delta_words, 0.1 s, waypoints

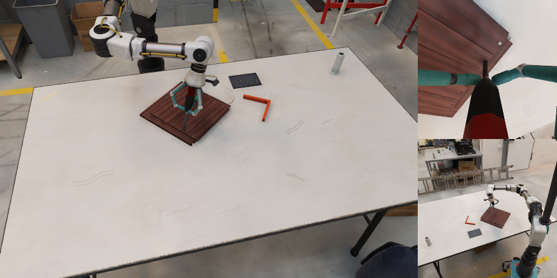R -85 928 933, -24 93 -28, -46 -37 -81, 18, tips 0 -16 166, 12 6 166, -13 8 166. Base. Camera 1783, 1 76 66, 100 -1 0

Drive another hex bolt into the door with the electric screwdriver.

R right 7 up 12 away 9 tipnear 3 tipleft 2 close 15t500513493i493499496m512485488 B500500500
